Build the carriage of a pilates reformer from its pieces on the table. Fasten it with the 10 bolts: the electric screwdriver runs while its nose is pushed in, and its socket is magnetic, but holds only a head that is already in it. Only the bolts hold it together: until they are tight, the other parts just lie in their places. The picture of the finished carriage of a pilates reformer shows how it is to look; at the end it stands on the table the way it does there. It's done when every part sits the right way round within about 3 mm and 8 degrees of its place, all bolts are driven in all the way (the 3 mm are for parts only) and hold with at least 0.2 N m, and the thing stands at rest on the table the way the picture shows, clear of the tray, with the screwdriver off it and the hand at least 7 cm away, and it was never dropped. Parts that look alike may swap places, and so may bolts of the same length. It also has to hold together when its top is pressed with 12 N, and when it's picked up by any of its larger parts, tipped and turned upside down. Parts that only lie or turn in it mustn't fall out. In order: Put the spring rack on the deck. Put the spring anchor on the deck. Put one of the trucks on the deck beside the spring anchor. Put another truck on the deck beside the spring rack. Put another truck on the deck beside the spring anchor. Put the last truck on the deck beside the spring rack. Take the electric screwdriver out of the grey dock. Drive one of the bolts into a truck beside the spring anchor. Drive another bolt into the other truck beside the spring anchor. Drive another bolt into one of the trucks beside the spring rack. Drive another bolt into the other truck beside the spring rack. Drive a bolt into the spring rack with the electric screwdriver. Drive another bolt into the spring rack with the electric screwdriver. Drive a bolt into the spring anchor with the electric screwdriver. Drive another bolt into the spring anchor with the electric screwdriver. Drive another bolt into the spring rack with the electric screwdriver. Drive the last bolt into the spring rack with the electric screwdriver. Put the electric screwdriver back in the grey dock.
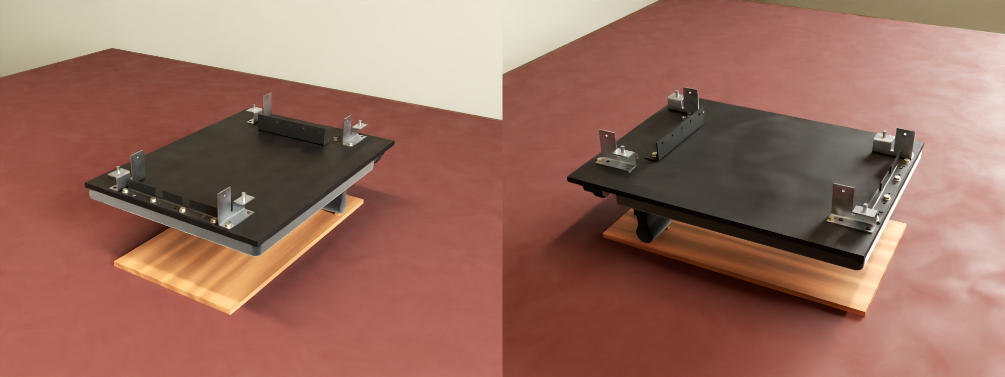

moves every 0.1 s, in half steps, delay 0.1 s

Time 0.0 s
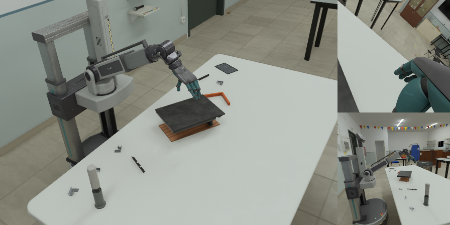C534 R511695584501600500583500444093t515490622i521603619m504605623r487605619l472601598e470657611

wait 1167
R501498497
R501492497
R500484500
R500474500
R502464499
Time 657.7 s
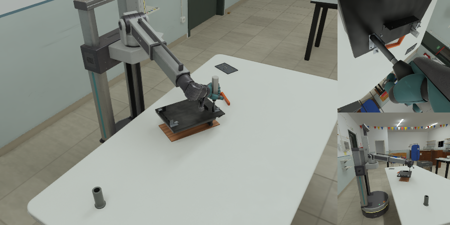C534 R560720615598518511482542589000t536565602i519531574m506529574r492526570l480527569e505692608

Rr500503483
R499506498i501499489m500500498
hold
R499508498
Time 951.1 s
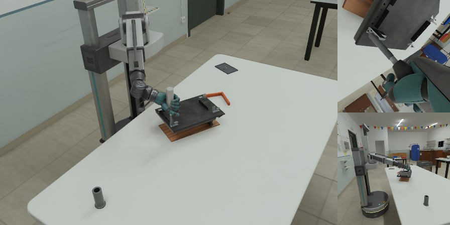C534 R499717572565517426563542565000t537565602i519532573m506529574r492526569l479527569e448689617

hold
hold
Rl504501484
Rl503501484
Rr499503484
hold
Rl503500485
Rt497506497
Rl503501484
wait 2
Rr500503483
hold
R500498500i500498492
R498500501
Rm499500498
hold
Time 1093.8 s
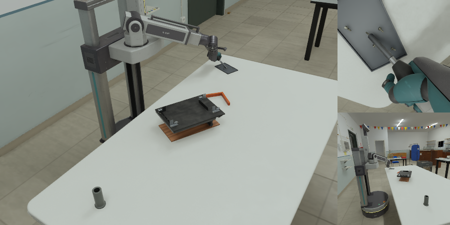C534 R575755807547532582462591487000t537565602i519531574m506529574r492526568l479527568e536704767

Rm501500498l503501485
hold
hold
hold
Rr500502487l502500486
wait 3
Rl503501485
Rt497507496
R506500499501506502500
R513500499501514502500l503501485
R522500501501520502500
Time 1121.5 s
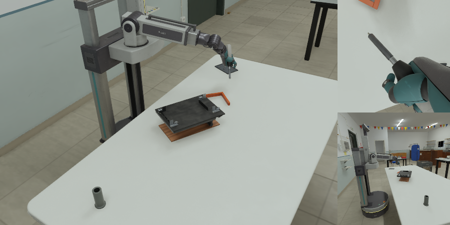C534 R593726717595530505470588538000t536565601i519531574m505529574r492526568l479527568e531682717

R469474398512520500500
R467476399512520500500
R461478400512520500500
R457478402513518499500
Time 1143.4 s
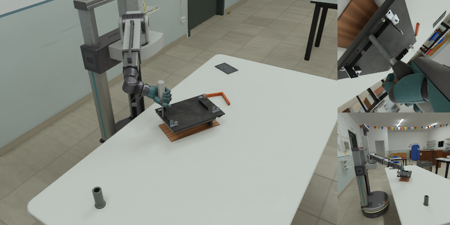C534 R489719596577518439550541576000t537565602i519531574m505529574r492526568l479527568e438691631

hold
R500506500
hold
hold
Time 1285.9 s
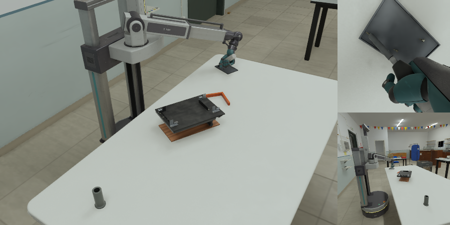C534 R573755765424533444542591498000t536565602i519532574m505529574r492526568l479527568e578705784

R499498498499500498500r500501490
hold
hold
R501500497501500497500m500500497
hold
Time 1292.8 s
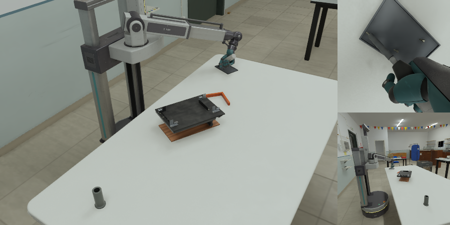C534 R573755765424534444542591498000t536565601i519532573m506529574r492526568l479527568e578705785

R504522491521500513500
R504526491525498516500r500501490
R505524493524496509500
R505518497519490493500i501498493
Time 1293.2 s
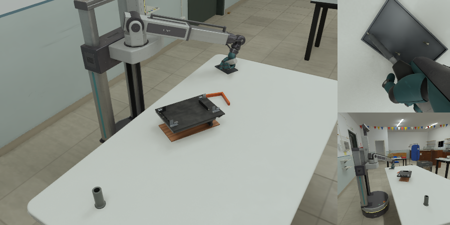C534 R574760764421535450533593514000t536565601i519532573m506529574r492526568l479527568e582709778

R502508499509492488500
R496496500496502500500l504501484
R492490502486510515500
R492488502482514522500
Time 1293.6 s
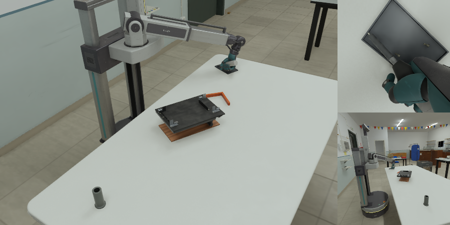C534 R574761764421538451533593518000t536565601i519531574m506529574r492526568l479527568e582709776

R495492503487508514500
R501500502500496496500
R503504498506490487500m499500497
R504500495504492491500
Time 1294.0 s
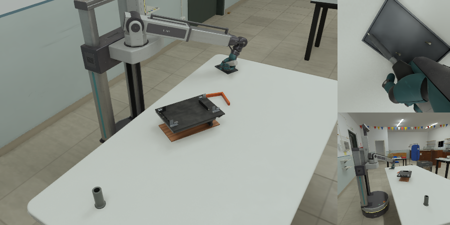C534 R573760764418532452529595514000t536565601i519531574m506529574r492526568l479527568e585711777

R506492490500496496500
R511484482m500500497l503501484
R513480479
R511480480
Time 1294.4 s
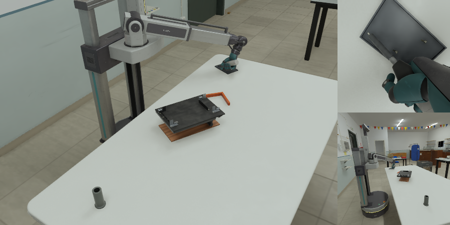C534 R575759762420534451530594516000t537565601i519531574m505529574r492526568l479527568e585709775

R510484485
R505490493
Ri500499492m501500497
hold
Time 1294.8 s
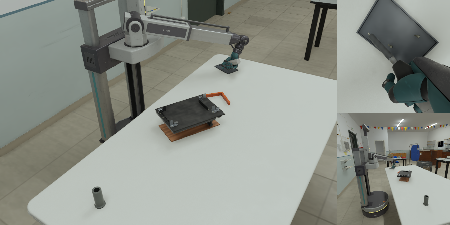C534 R577756759420534450530594515000t537565601i519531574m505529574r492526568l479527568e586707773

hold
hold
hold
hold
hold
Ri501499492
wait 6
Rt497507497
Rm500500497
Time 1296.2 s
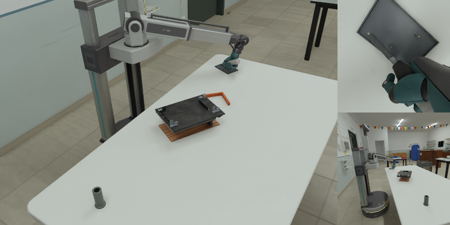C534 R577756759420534450530594515000t536565602i519532573m506529574r492526568l479527568e586707773

hold
hold
hold
hold
Ri500498492
Rr501501490
hold
Rt498507495
Rm499500496
hold
hold
hold
Rm500500497
hold
Ri501498492m501500497
Rt497506496l503501485
Rr500500490
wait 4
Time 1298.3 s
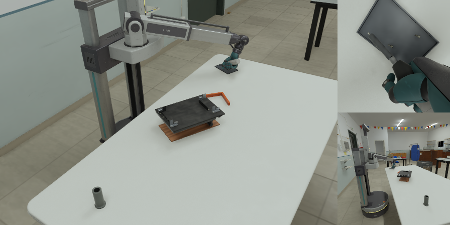C534 R577756759420534450530594515000t536565602i519531574m506529574r492526568l479527568e586707773

Rt498505497
hold
Ri500498492r500501490
hold
hold
Rt497505498
hold
hold
Rm500500497
hold
hold
hold
hold
hold
Rl503501484
Rt498506496
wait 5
Ri501498492
hold
hold
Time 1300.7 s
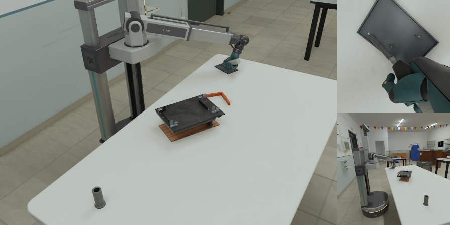C534 R577756759420534450530594515000t536565602i519531574m506529574r492526568l479527567e586707773

hold
hold
Rl504501484
Rr501501491
Rm500499497
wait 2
Ri500498492
hold
Rm500500497
hold
Rr500501491l503501485
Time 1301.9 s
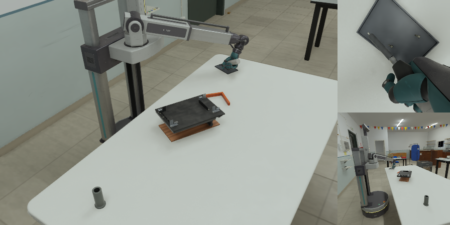C534 R577756759420534450530594515000t537565601i519531574m505529574r492526568l479527568e586707773

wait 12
Rr500502490
hold
hold
Rr500501490
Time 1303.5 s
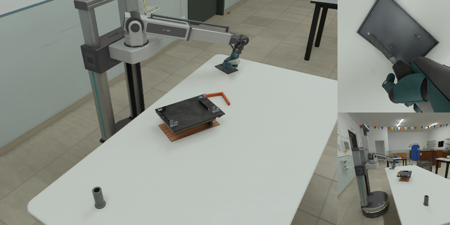C534 R577756759420534450530594515000t537565601i519531574m505529574r492526568l479527568e586707773

hold
Rm500501497
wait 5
Rm501500497
hold
hold
Rm500499496
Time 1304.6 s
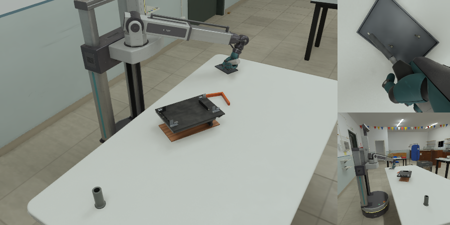C534 R577756759420534450530594515000t537565601i519531574m506529574r492526568l479527568e586707773

hold
hold
hold
Rr500500490
Ri501499492
hold
hold
hold
Rl502501485
Rm500500497
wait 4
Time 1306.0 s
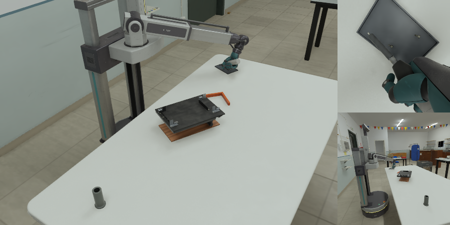C534 R577756759420534450530594515000t537565601i519531574m506529574r492526568l479527568e586707773

Rr501501490l503501485
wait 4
Ri500499492
Rl503501485
hold
hold
Rl504501484
hold
Rr500500490
R499488494
R496476489
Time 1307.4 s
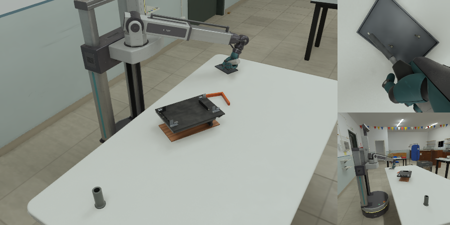C534 R577756759420534450530594515000t537565601i519532573m506529574r492526568l479527568e586707773

R487470470495502496500
R480468449489504493500
R471464429486504492500r500501490
R464460417483504491500i501498492
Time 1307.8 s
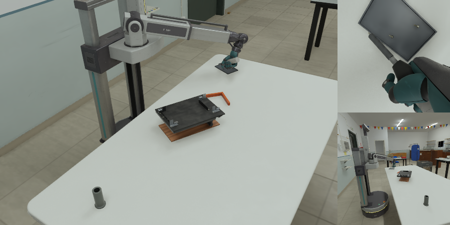C534 R574751754420534450533594511000t537565601i519532573m506529574r492526568l479527568e583702769

R462460411481506490500l503501484
R461462409481506490500
R461464409481506490500m500499497
R462464411481504490500
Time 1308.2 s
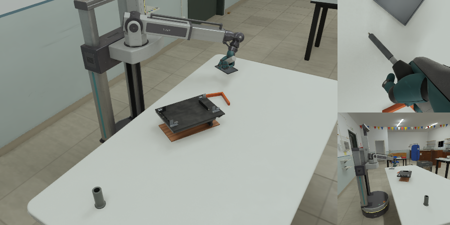C534 R566743735420532450539592497000t537565601i519531574m506529574r492526568l479527568e573696757

R461462409481504490500
R460460410479504491500
R458462411479504491500m500500497
R457464409479504491500
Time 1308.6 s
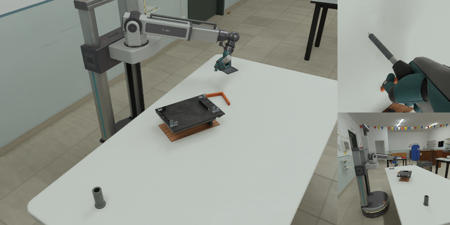C534 R557736717420530449544588483000t537565601i519531574m506528574r492526568l479527568e563690745

R457464409478506490500
R460464410480506489500
R458464411481504490500i500498492
R458464411479504491500
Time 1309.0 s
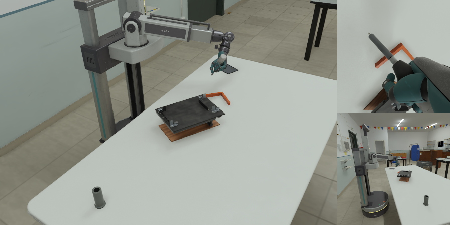C534 R548728698419528448548581467000t537565601i519531574m505529574r492526568l479527568e552686733

R458464411478506490500
R459466408478506490500
R458466407478504490500
R456466408478504490500
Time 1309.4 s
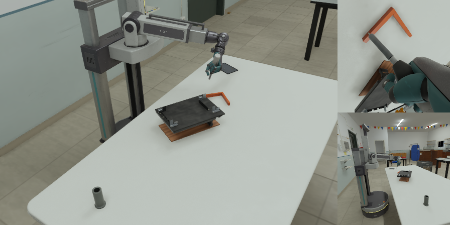C534 R539721679418525448551572453000t537565601i519531574m505529574r492526568l479527568e543682721

R454466409478504490500
R454466409478506490500
R456468408478506490500i500499492
R456470408478504490500
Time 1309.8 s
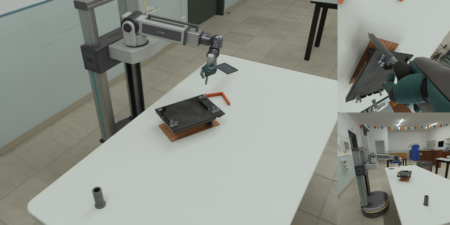C534 R529714660417523449553560440000t537565601i519531574m505529574r492526568l479527568e534680709

R459474417479504491500
R465478428482504492500
R475484445487502494500
R481490460490500494500
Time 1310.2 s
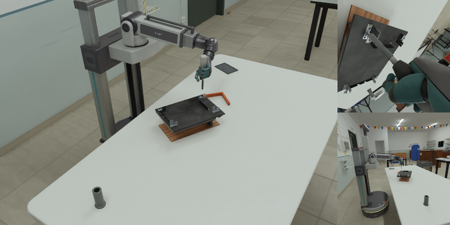C534 R520708643416520449554547430000t536565601i519531573m505529574r492526568l479527568e526679698

R490494478
hold
R501498497m500501497
Ri501499492
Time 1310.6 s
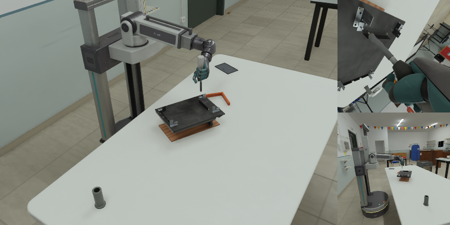C534 R518707638416519449554542427000t536565601i519531573m505529574r492526568l479527568e524679695

hold
Rm500500497
hold
hold
Rl503501485
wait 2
Ri501498492
hold
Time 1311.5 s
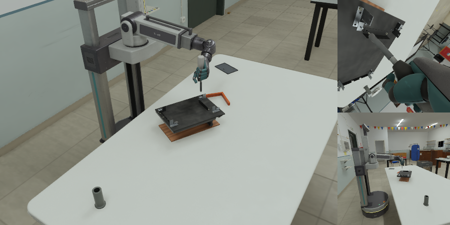C534 R518707637417519448554542427000t537565601i519532573m505529574r492526568l479527568e524679695

Rm500499497
hold
hold
Rr501502490
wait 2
Ri500499492l502500485
hold
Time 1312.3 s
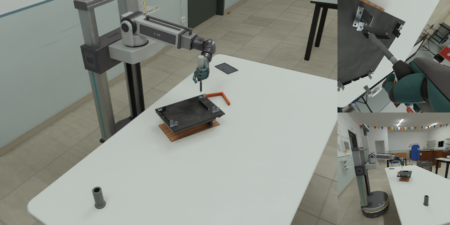C534 R518707637417519448554542427000t537565601i519531574m505529574r492526568l479527568e524679695

Rr500501490
Rl503501485
Rm501500497
hold
Rl503501485
Rm500500497
hold
hold
Rr500501490
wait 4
Rl504501485
hold
hold
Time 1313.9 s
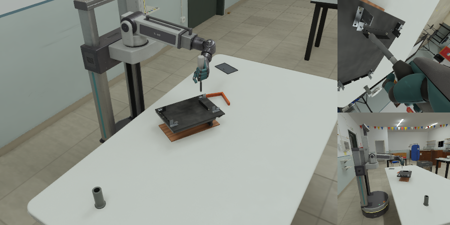C534 R518707637417519448554542427000t537565601i519532573m506529574r492526568l479527568e524679695

Ri501498492
Rl504501484
Rt497506497m499500497
Rl503501484
hold
Rm500500497
hold
Ri500498492
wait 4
Rm501500497
Rr500500490
hold
hold
hold
